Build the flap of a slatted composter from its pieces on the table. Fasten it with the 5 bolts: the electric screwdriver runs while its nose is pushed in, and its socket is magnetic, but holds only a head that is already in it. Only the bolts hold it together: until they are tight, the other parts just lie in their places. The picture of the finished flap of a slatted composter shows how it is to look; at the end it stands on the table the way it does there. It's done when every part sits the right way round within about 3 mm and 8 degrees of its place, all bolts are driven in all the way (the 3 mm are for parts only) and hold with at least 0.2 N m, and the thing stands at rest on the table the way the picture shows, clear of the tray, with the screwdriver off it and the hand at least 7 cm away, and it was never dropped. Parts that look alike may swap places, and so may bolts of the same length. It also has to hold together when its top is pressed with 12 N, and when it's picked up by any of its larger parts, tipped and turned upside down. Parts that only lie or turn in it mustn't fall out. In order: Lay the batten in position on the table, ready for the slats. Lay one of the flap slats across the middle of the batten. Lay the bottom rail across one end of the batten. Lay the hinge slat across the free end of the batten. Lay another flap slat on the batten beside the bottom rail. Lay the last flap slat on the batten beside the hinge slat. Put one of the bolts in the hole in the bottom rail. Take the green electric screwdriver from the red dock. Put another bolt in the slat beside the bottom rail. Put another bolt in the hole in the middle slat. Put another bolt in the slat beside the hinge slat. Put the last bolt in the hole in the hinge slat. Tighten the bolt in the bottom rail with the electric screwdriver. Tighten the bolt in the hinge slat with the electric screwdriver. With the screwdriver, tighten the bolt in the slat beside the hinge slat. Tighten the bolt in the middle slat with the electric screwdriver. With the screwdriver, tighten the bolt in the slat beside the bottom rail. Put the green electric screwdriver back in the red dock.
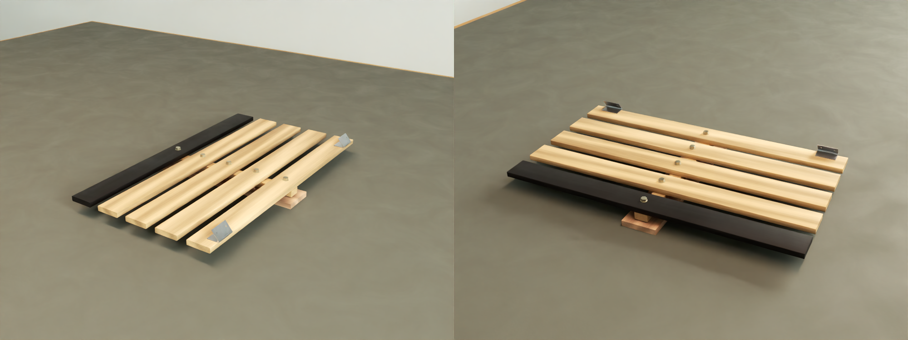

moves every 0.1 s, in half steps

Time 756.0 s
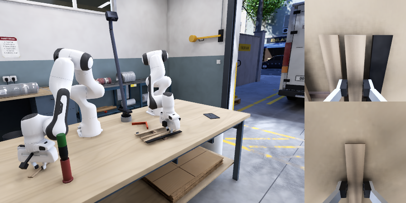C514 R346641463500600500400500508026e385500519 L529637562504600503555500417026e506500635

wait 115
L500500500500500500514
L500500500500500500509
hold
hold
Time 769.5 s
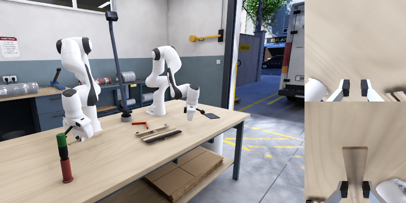C514 R395612489499598519412490547026e371479559 L576623597497593535471533410020e527491647

R602488552506500487500 L593498570517542522500
R600494551505498484500 L592500569516542524500
R599502549502496485500 L592500564516542524500
R596506550501496484500e511500493 L592500564516540527500
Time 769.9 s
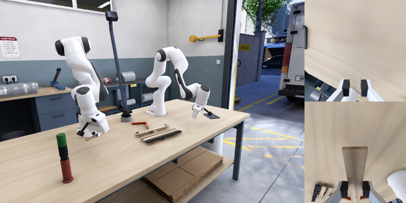C514 R416611499508597522412497547026e370479560 L595622611494588547440535428020e535494646

R596508550500496486500 L594500565516540527500
R595510552498498487500 L593500567515538528500
R597514556497498489500 L590500568514538530500
R596514557495502492500 L587498568514538530500
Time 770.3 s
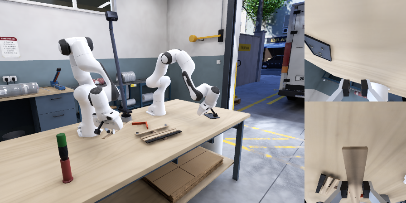C514 R435614510516596521411505545026e377478559 L614622625491581559416525453020e545500644

R598516558495506497500 L584498569513536532500
R598514558494512501500 L583504568515534533500
R597512560492516505500 L578512567515532533500e546544486
R592508564493520507500 L563526558510524525500
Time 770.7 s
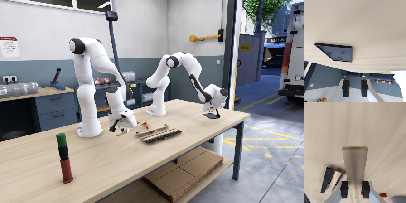C514 R455616522517597516415506552026e393479564 L631623639488572569403506478020e555507643

R588508571491524511500 L548538548506514513500
R577504576491530515500e547510546 L527542533502506504500
R570502581489532517500 L511538521
R564500582488534519500e537512565 L502524508
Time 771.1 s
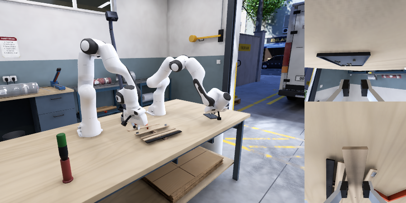C514 R472618537508599506428502569026e403481573 L638631647488569571401499484020e561514641

R565504585487536520500
R560518577489530514500e557534601
R553542566494518510500e567550605 L498500499
R534560547498506503500
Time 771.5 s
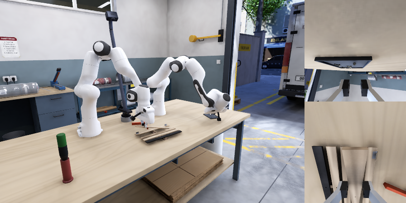C514 R484622553497600498444500583026e415488593 L638632647488569571401500484020e561514641

R517566525 L500500500
R505558508
R499544502
R498526499
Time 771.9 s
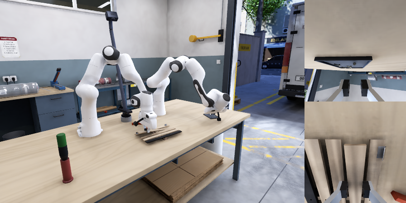C514 R486633557497600498444500583026e425496598 L638632647489570571401500484020e561514641

hold
hold
hold
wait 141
L500502500500500500494
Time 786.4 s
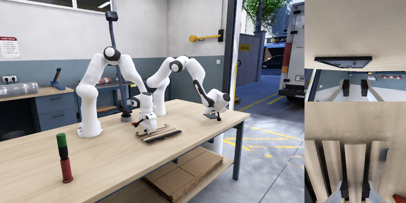C514 R486635557497600498444500583026e426497597 L638632647488569571401500484020e561514641

R500502500499502502500 L501508506500494500500
R498506499499504502500 L502516513500488500500
R498508499 L502526520500484500500
R500506500 L501530517500482500500
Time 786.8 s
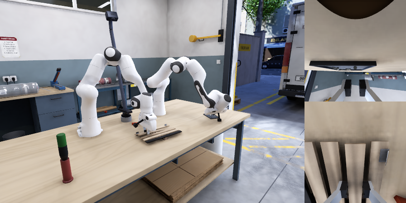C514 R486636557496600498446500584026e426497598 L638635649484569570403500477014e563517641

L500524512
L499516506
R500500500 L499508502500500500500
R498500499
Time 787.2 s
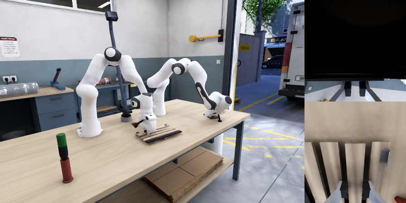C514 R486636557496600497446500584026e427498598 L638639651480569569404500472014e565520641

L500502500
R498502499 L500500500500500500486
hold
R501502498
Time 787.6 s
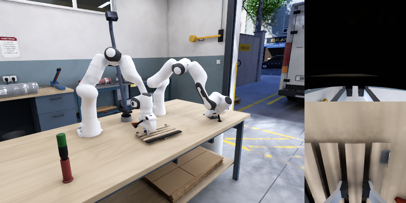C514 R486636556496600498446500584026e427498598 L638639651480569569404500472007e565520641

R503500499
R502500501
R500500500
hold
R498500499
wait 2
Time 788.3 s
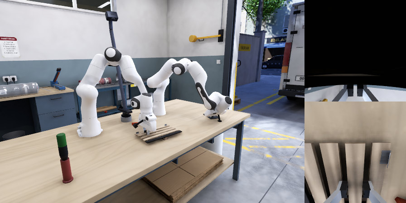C514 R486636556496600498446500584026e427498598 L638639651480569569404500472006e565520641

hold
hold
hold
hold
hold
hold
R500500500499500502500
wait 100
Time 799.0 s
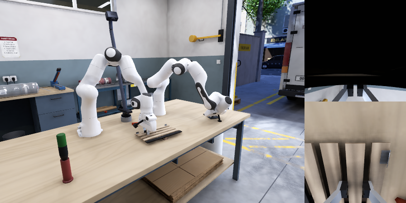C514 R486636556496600497446500584026e427498598 L638639651480569569404500472006e565520641

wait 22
R502500501499498502500
hold
hold
hold
R501500498
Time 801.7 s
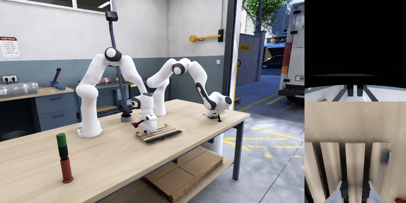C514 R486636556495600496445500583026e427498599 L638639651480569569404500472006e565520641

hold
hold
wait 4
R500500500500502500500
hold
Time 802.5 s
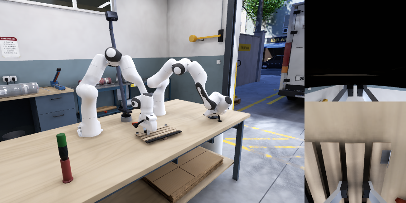C514 R486636556495600497445500584026e427498599 L638639651480569569404500472006e565520641

hold
hold
hold
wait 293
R500500500500500500514
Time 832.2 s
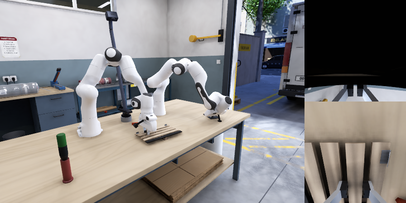C514 R486636556495600497445500584026e427498599 L638639651480569569404500472006e565520641

R500500500500500500510
hold
hold
hold
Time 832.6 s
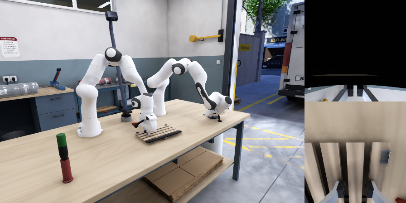C514 R486636556495600497445500584036e427498599 L638639651480569569404500472006e565520641

hold
R500492500 L500494500
R500478500e482488506 L500480500
R498458492500496500527 L496462495499500502500
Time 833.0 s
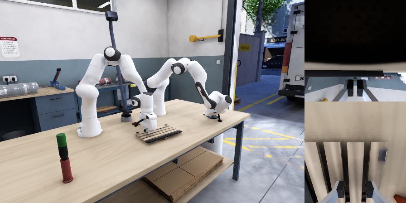C514 R486633556495600497445500584036e426497599 L638636651480569569404500472006e565519641

R491442473500490500500 L483446485496502502500
R482442446502478501500 L465442469492506505500
R474456420503460502500 L444450449486512510500
R470474401503446502500 L428466434482518517500
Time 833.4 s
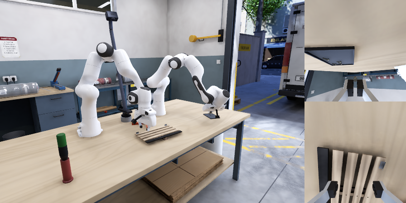C514 R482623543495600497428499570063e418490592 L629626644480573565403493478006e559509645

R467488395504440500500 L419480422477522521500
R464496395503438502500 L417490418476522520500
R465498393502438501500 L417494421477522519500
R470500392503438499500 L418494423475522517500
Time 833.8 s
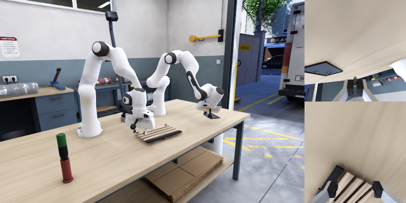C514 R475622522496600498405497531063e418488579 L612624627480580556403478497006e551500648

R470506392503440499500 L414494423475524517500
R468504393503440499500 L414496423475524517500
R462494394502440501500 L415496424476526516500
R457482395503438499500e492500455 L418496428474526515500
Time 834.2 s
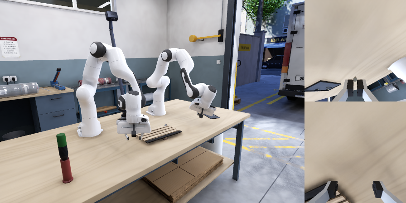C514 R468622500496600498401496486063e420490567 L594622612480587546407468520006e545495650

R451476401503438499500 L416494427474526515500
R443472406503440499500 L414494426475526513500
R438466410500440500500 L414494423475526510500
R434462412501438498500 L414494423475526510500
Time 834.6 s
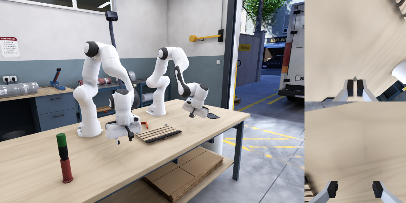C514 R456615480497600499417497444063e415488559 L577621596480592534416466543006e540492652

R431460417501438498500 L415496424475528510500
R427458420501440498500 L418496423476528509500e475496491
R429456421500440500500 L420498424474528508500
R425454423502440501500 L418498423475528506500
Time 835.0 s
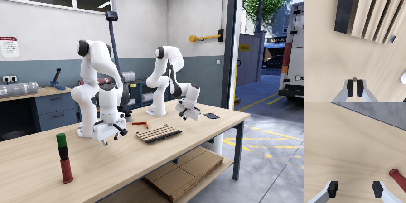C514 R441607463498600499451498413063e407486552 L560620581481596522429471565006e535491651

R422454428502438501500 L417498425475530506500
R419450433501438498500 L413496425476530504500
R421446442501438498500 L414496426475530503500
R421440449500440500500 L414496426476530501500
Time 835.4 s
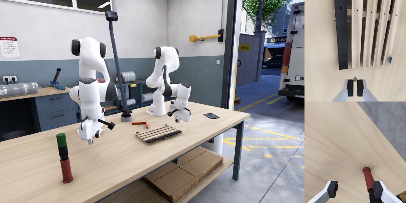C514 R425596450499600500495500400063e399485549 L542619565482598510446482582006e531492648

R419434459500440500500 L416500427476530501500
R416430464500440500500 L414502426477528500500
R415428466500440500500 L416508427477528500500
R417430470500444500500 L425520432481524500500
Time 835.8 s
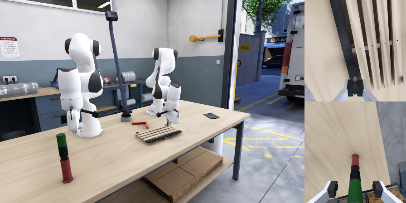C514 R407582443499600500538500408063e390482550 L524620550483599498465496594006e528495643

R421434472500454500500 L444538446488514500500
R433456479500470500500 L466548464494506499500
R456490487 L484548483
R478512493500498500500 L497536493
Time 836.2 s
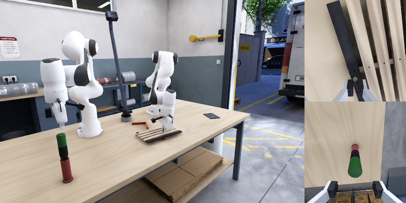C514 R395575439500600500555500416063e385481551 L518629544484599495469500595006e527502634

L501520498
hold
hold
hold
R501500498
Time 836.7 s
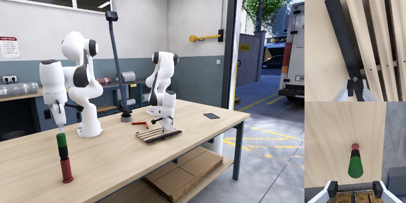C514 R395576439500600500555500416063e385481550 L518630544484599495469500595006e528503633

hold
hold
hold
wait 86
R500506500 L500502500
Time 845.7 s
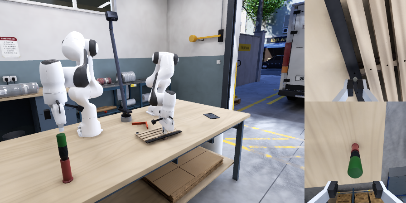C514 R395576439500600500555500416063e385481550 L518630544484599495469500595006e528503633

R498514499 L502508501
R497530498 L504514500
R499546497 L504514500
R500556500e531512477 L503510499
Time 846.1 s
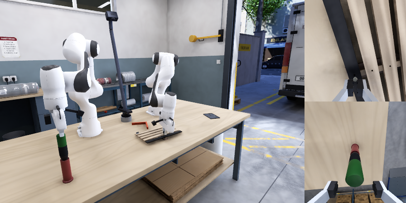C514 R395583438500600500555500416063e388482548 L519633544484599495469500595006e528505632

R499554502 L499506497
R500546500 L501504498e495502497
R501534498 L500504500499500502500
R501524498 L500504500498500503500
